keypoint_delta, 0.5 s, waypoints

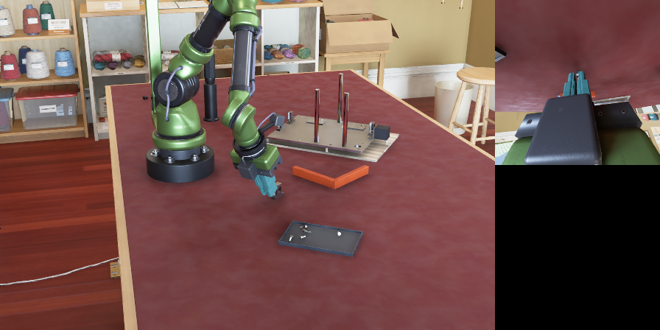R 39 581 1319, 28 88 38, -82 2 57, 6. Camera 617, 0 37 93, 100 1 0

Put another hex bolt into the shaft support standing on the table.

R498506501504500499496500505
